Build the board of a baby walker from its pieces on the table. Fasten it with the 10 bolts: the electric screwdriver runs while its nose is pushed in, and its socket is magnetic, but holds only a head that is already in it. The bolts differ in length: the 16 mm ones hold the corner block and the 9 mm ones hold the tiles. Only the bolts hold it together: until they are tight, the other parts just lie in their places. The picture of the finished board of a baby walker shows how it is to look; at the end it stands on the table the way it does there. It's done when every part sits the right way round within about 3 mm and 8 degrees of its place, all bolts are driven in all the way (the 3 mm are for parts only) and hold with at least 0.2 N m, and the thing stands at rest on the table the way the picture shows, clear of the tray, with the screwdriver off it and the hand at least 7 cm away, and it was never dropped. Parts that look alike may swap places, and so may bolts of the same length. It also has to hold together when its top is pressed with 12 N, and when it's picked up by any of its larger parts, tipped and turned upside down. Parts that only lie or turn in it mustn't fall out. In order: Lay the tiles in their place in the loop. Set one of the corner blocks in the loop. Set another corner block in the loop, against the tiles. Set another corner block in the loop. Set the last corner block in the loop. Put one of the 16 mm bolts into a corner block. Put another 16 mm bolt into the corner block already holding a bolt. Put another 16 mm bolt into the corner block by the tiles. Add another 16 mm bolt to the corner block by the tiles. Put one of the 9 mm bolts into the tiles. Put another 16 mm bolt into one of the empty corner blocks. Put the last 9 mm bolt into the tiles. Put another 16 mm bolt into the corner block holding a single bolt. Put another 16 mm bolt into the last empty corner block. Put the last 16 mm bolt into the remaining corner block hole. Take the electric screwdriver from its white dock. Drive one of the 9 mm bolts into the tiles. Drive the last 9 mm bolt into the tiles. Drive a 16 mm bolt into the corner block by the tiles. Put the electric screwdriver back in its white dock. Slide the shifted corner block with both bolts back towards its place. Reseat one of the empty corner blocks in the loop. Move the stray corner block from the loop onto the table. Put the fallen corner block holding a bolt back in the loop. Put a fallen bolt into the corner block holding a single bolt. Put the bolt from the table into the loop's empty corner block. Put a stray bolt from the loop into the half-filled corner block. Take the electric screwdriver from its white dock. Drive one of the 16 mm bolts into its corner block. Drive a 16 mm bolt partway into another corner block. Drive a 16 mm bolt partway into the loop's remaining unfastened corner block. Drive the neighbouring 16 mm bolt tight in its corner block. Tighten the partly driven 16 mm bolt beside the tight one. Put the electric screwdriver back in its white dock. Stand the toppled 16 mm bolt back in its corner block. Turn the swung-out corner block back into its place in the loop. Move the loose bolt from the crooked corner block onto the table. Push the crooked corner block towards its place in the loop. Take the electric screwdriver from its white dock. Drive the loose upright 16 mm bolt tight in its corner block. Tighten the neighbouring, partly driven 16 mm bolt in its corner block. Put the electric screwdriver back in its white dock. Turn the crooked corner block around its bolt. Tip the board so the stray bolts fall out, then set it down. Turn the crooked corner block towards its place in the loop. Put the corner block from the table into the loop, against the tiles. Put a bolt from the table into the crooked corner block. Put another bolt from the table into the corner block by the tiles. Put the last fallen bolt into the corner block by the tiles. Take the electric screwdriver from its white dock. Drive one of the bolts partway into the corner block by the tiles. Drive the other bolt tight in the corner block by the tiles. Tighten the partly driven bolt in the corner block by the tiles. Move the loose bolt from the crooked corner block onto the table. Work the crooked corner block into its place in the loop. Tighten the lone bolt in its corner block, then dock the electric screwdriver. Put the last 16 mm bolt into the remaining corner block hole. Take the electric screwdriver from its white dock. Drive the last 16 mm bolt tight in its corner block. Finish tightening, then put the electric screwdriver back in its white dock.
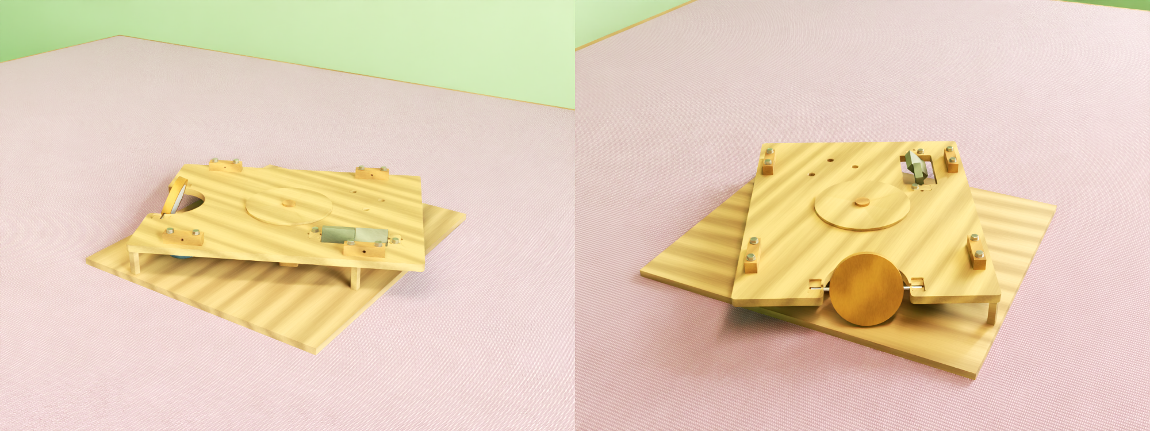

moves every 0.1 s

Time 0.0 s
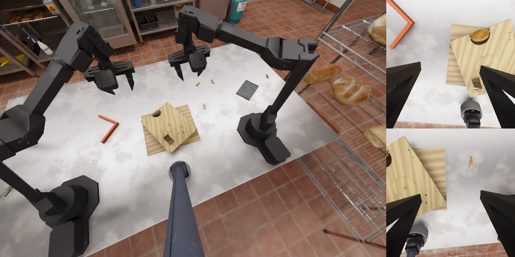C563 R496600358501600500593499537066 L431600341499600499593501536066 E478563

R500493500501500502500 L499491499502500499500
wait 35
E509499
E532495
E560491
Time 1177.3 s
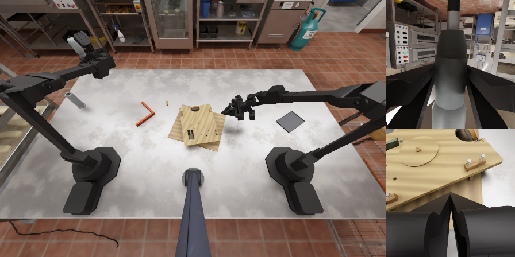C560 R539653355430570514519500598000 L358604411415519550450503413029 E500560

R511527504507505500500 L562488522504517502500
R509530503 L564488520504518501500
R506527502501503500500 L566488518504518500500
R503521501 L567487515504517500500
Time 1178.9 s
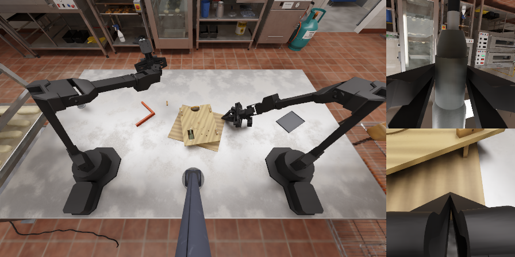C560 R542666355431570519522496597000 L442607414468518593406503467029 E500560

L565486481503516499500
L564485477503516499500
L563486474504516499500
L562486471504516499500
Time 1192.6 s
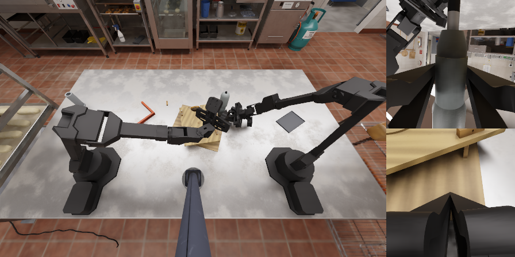C560 R542666355431570519522495597000 L534620338559527576420508559029 E500560

hold
hold
hold
hold
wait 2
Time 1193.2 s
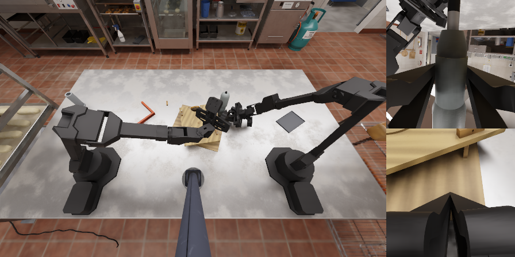C560 R542666355431570519522495597000 L534620338559527576420508559029 E500560

hold
L500488501
L499489502
L499490502
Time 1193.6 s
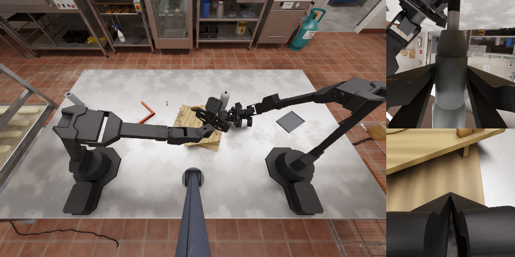C560 R542666355431570519522495597000 L533620338559527576420508559029 E500560

L499491502
L500491502
L500491503
hold
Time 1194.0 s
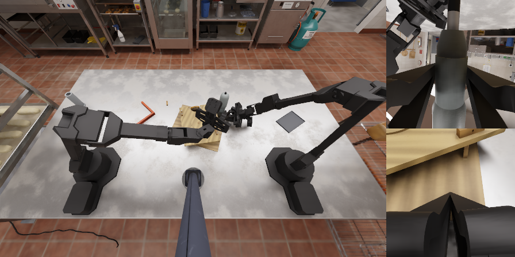C560 R542666355431570519522495597000 L533621338559527576420508559029 E500560

hold
hold
hold
hold
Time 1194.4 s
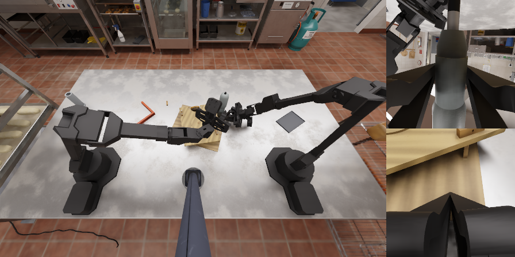C560 R542666355431570519522495597000 L533621338559527576420508559029 E500560

hold
hold
hold
hold
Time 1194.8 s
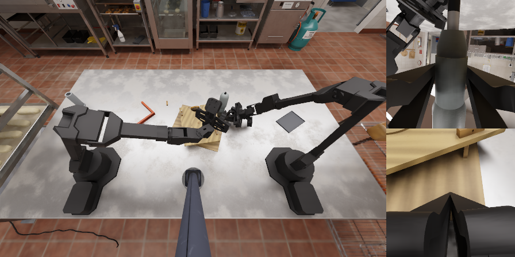C560 R542666355431570519522495597000 L533621338559527576420508559029 E500560

hold
hold
hold
L501488501
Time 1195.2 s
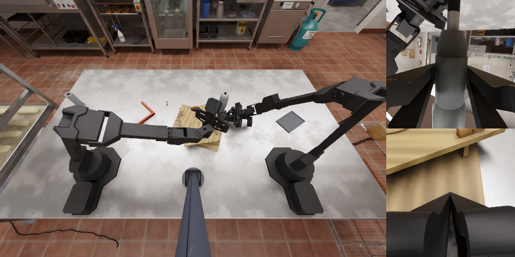C560 R542666355431570519522495597000 L533621338559527576420508559029 E500560

L501489500
L501489499
L501489499
L501489499
L501490499
hold
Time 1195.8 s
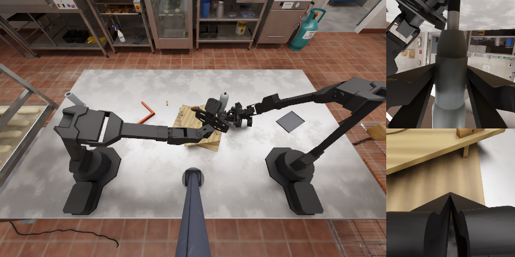C560 R542666355431570519522495597000 L533622338559527576420508559029 E500560

L501491499
hold
hold
L500490499
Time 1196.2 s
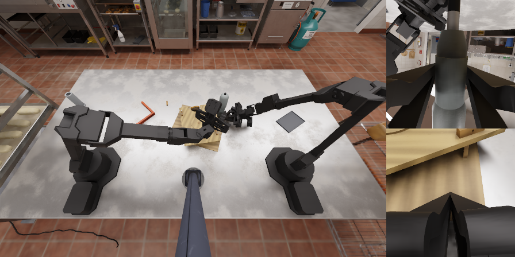C560 R542666355431570519522495597000 L533622338559527576420508559029 E500560

hold
L500491498
hold
hold
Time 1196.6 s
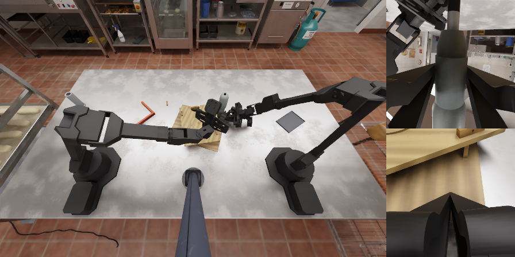C560 R542666355431570519522495597000 L533622338559526576420508559029 E500560

hold
hold
hold
hold
hold
hold
hold
hold
L500491499
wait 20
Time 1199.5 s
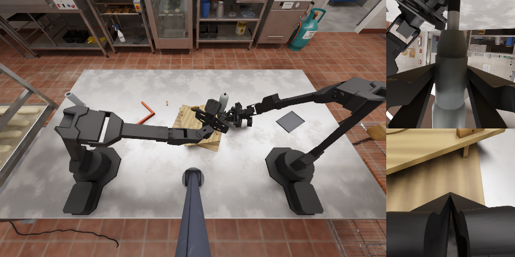C560 R542666355431570519522495597000 L533622338559526576420508559029 E500560

hold
hold
hold
hold
